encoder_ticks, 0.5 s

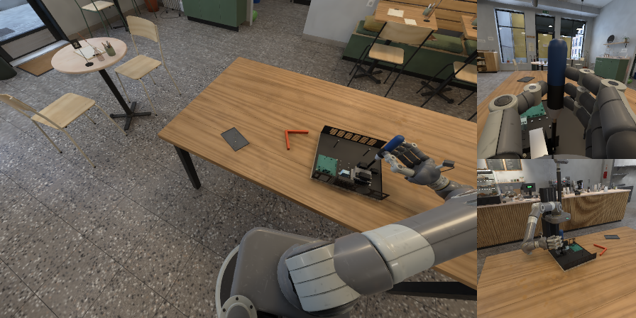R joints 63 74 11 60 12 143 -98, 574 -345 182, 49 86 14, 87 -50 -1, 26, tips 0 -26 176, 30 22 177, 0 23 177, -30 23 178. Torso joints 689. Base. Head 12 56. Camera 10 171 787, 55 12 -83, 21 -98 0
2760,2893,2170,2731,2187,3672,930,26,0,-26,176,30,22,177,0,23,177,-30,23,178,689,0,0,2048,2184,2685

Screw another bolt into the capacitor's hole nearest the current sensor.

2760,2898,2171,2729,2187,3670,929,11,0,-2,166,30,10,172,0,8,172,-30,10,173,689,0,0,2048,2184,2685
